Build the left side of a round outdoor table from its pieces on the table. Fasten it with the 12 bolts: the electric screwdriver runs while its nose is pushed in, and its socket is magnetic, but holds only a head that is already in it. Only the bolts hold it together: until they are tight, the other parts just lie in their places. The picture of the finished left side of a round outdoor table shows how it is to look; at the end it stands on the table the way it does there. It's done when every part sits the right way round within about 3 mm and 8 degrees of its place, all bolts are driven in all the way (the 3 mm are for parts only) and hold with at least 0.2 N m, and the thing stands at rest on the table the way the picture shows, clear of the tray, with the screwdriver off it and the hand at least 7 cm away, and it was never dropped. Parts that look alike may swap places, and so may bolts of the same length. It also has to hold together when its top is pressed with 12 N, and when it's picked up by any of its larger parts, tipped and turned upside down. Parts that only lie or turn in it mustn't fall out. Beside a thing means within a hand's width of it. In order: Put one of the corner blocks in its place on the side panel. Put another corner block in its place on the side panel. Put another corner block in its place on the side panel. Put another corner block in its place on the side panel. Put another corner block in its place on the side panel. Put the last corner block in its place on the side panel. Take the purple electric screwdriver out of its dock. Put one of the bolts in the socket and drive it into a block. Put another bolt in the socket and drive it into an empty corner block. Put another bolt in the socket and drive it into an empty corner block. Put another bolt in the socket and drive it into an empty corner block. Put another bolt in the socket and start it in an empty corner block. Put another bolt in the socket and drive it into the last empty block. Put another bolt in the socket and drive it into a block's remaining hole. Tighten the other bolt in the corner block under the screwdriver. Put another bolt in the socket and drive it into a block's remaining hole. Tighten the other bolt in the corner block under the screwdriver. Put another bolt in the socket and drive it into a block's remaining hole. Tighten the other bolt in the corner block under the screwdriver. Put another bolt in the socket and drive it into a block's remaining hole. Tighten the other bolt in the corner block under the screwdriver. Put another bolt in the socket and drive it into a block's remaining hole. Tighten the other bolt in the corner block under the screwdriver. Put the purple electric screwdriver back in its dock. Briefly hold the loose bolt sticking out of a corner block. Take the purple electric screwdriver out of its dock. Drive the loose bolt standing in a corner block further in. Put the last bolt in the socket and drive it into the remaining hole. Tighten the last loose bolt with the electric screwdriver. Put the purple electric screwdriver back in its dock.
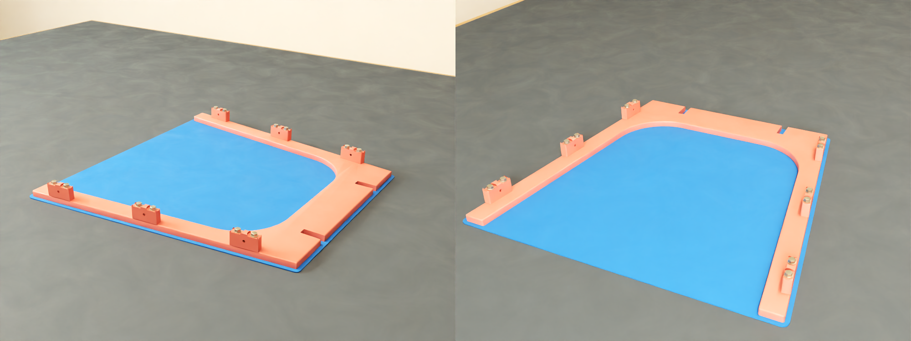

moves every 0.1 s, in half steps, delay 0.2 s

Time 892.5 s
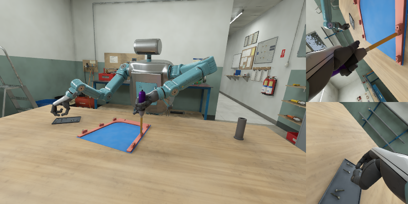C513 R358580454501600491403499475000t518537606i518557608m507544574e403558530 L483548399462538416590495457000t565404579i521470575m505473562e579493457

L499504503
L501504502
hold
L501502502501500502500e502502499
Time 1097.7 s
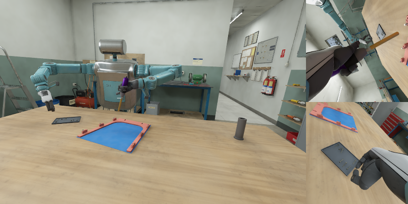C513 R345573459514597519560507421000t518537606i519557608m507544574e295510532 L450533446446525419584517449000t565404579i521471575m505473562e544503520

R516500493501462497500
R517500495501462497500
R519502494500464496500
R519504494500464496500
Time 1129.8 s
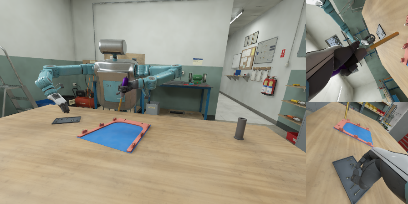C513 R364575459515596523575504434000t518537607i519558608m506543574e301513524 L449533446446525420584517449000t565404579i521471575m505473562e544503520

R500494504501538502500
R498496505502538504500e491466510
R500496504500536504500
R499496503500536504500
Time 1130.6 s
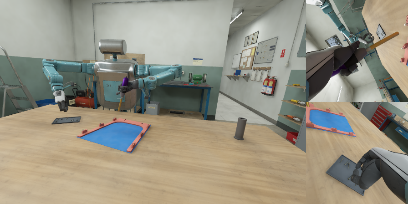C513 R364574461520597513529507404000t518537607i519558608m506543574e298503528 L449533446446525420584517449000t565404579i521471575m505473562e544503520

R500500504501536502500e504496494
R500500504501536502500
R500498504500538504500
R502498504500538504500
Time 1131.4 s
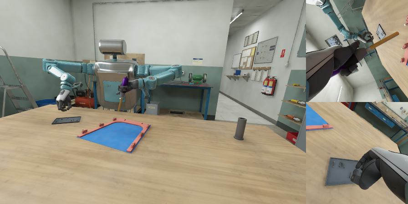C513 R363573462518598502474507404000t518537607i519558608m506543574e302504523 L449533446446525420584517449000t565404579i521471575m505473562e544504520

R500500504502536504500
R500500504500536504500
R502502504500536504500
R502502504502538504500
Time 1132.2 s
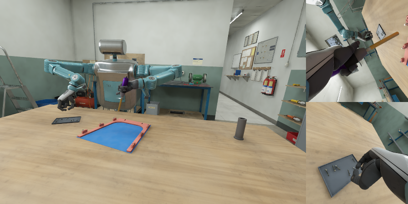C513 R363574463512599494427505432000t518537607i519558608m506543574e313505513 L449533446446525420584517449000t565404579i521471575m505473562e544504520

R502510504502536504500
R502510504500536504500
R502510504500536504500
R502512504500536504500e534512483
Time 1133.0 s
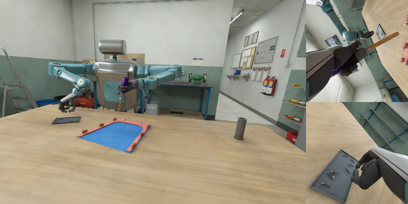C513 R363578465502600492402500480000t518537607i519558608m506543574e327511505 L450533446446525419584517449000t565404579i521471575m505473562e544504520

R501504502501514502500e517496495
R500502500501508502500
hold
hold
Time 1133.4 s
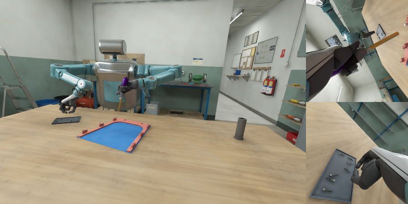C513 R363579465499600491400498495000t518537607i519558608m506543574e330511504 L449533446446525419584517449000t565404579i521471575m505473562e544503520

hold
hold
hold
hold
hold
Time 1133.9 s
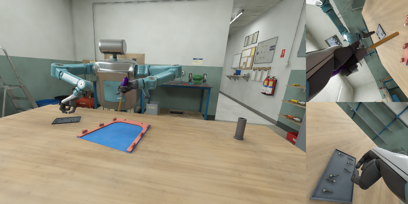C513 R363579465498600491400498495000t518537607i519558608m506543574e330511504 L449533446446525420584517449000t565404579i521471575m505473562e544503520

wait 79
R496488500e499480498
R490474498e496460500
R476458491
R462448484
R451446478
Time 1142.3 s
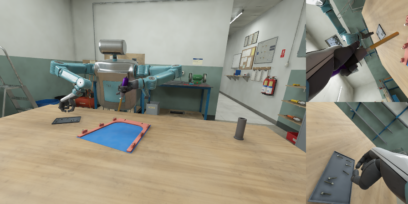C513 R360574464498600491400498495000t518537607i519558608m506543574e328505504 L450533446446525420584517449000t565404579i521471575m505473562e544503520

R447450475e469466518
R458462479
R472472486e490474511
R486484493
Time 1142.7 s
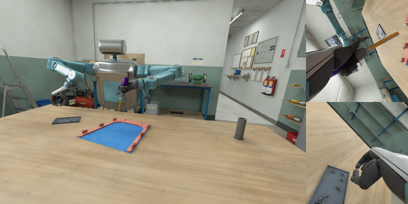C513 R351564459498600491400498495000t518537607i519558608m506543574e322499508 L449534446446525420584517449000t565404579i521471575m505473562e544504520

hold
hold
hold
hold
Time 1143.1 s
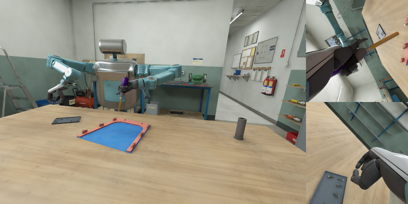C513 R349562458498600492400498495000t518537607i519558608m506543574e322497509 L449534446446525420584517449000t565404579i521471575m505473562e544503520

hold
R500498500 L500498500
R498488501e493518503 L501486502e502508505
R499470503e489532509 L500468504500500500500
R499454503e494528516 L500454504e500486511
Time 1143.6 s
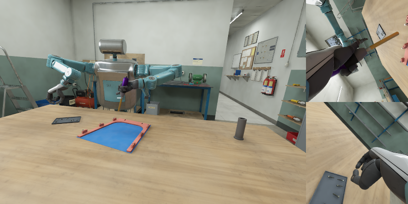C513 R349561458498600492400498495000t518537607i519558608m506543574e321498509 L450532446446525420584517448000t565404579i521471575m505473562e544504520

R499446503498500501500e504506518 L499444503
R498450501e510482517 L502448499
R500456500e514470516 L499452498e494480507
R500468500e512474512 L499466498
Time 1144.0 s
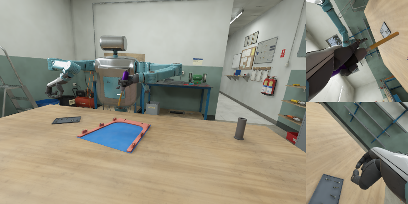C513 R348550459498600491400498495000t518537607i519558608m506543574e321499512 L450521447446524419584516448000t565404579i521471575m505473562e544497522

R501484497500500500500 L503486497e496512506
R501498497 L501496497
L501504497
R500500500
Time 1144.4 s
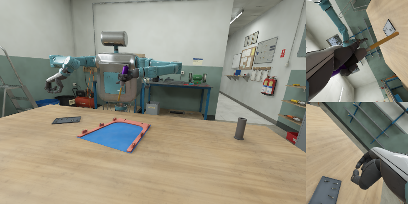C513 R349546459498600491400498495000t518537607i519558608m506543574e323495514 L450518446446525420584516449000t565404579i521471575m505473562e543498523

hold
hold
L501498502502500499500
B500501499
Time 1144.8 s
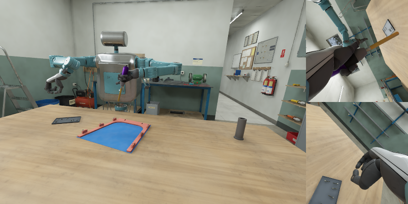C513 R349546459498600491400498495000t518537607i519558608m506543574e323496514 L450517446446524419584516449000t565404579i521471575m505473562e543498523

B499507496
B498519490
B496531483
B495542476
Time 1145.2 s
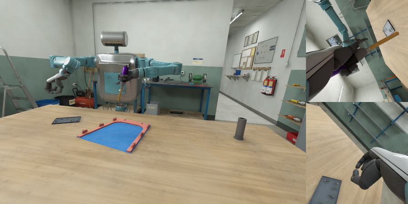C513 R350546460498600491400498497000t518537607i519558608m506543574e325495515 L450517446445525420583516447000t565404579i521471575m505473562e546498521

B495551471
B494557468
B494561466
B494562465
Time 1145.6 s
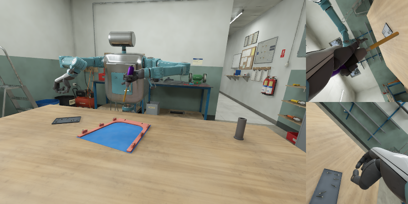C513 R361546464497600491400498505000t518537607i519558608m506543574e341495522 L460517442438525425579516440000t565404579i521471575m505473562e561498509

L500500500 B494560466
B494555469
B495548472
B496540477
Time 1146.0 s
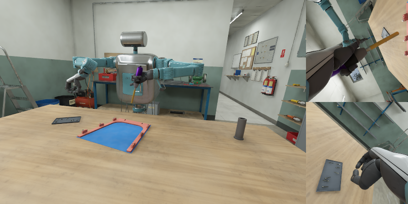C513 R376546469496600492401498516000t518537607i519558608m506543574e361495528 L472517436431525432572517432000t565404579i521471575m505473562e579498493

B497530483
B498518490
hold
R496500502
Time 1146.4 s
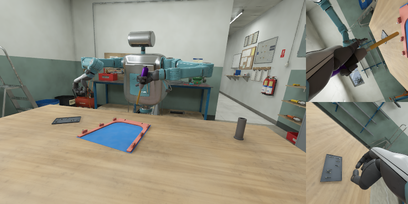C513 R383546471496600492402497521000t518537607i519558608m506543574e372495531 L477517433427525436568517428000t565404579i521471574m505473562e587498483

hold
hold
hold
hold
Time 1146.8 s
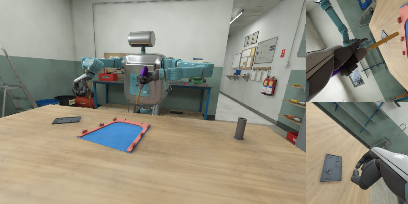C513 R382546471496600492402498521000t518537607i519558608m506543574e372495531 L477517433427525436568517429000t565404579i521471574m505473562e587498483

hold
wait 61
R496506500500498500500
R490516498500494500500e495496504
R482532495500490500500e492490508
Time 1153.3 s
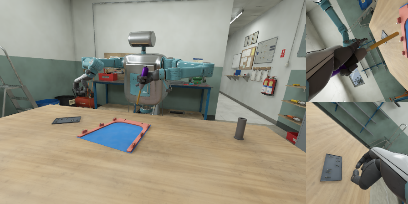C513 R382546471496600492402498521000t518537607i519558608m506543574e372496531 L477517433427525436568517429000t565404579i521471574m505473562e587498483

R474546492500486500500e491488509
R463562490500482500500
R454572490499480498500e484520518
R449582490499478498500
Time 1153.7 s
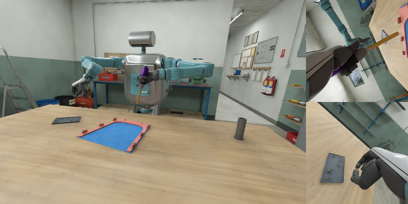C513 R377556469497600492401497511000t518537607i519558608m506543574e370495533 L477517433427525436568517429000t565404579i521471574m505473562e587498483

R451584489500476500500
R458574488500478500500
R467560489498482501500
R477542493498486501500
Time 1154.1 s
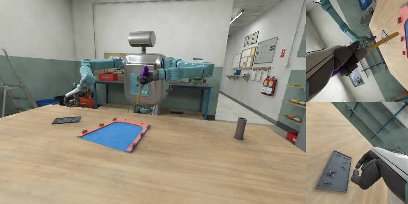C513 R367573467499600492400498495000t518537607i519558608m506543574e368502536 L477517433427525436568517429000t565404579i521471575m505473562e587498483

R485528496498492501500
R492514497498496501500
hold
hold
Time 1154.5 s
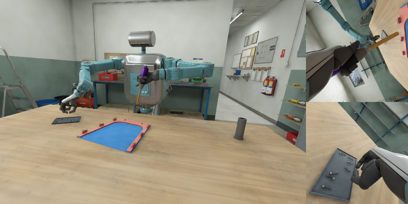C513 R363580465499600491401498488000t518537607i519558608m506543574e367505537 L477517433427525436568516429000t565404579i521471574m505473562e587498483

hold
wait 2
Re498510505
Re499530512
Re501544517
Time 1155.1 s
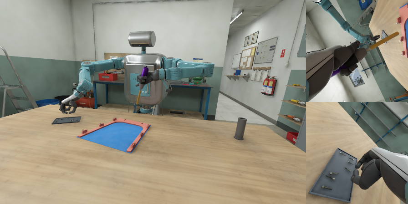C513 R363580465499600491401498488000t518537607i519558608m506543574e367506538 L477517433427525436568517429000t565404579i521471574m505473562e587498483

Re504548518
Re505550517
R500500500500500500500e509550516
Re513550514
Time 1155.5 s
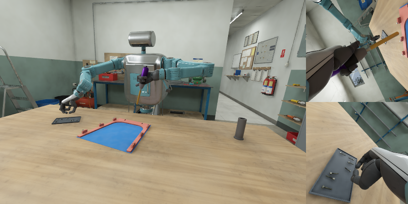C513 R363580465499600491401498488000t518537607i519558608m506543574e368516541 L477517433427525436568517428000t565404579i521471574m505473562e587498483

Re518548512
Re523548512
Re525546511
Re527546508
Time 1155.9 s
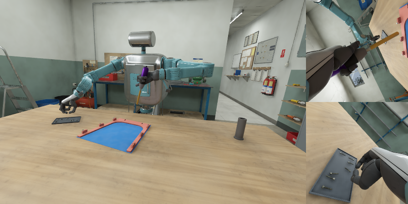C513 R363579465499600491401498487000t518537607i519558608m506543574e372526544 L477517433427525436568516429000t565404579i521471574m505473562e587498483

Re531544506
Re530538504
hold
hold
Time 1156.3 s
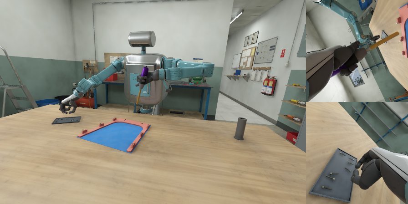C513 R363580465499600491401498488000t518537607i519558608m506543574e378536545 L477517433427525436568517428000t565404579i521471574m505473562e587498483

R500500500
hold
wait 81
R500504496
R499512487
